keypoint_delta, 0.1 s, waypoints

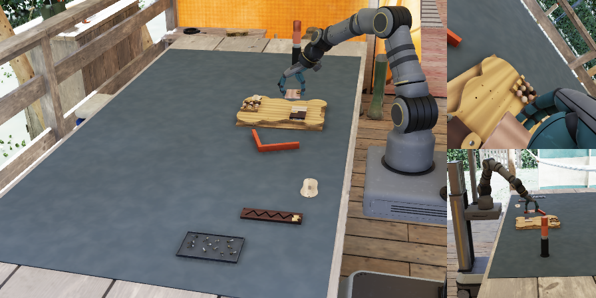R 215 735 1846, 7 100 7, -96 5 27, 50, tips 13 7 105, 18 69 106, 3 69 105. Base. Camera 831, -2 46 89, 100 4 0

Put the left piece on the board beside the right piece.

R538532560470505490498499478t500506500i500497500m500498500 B499500500
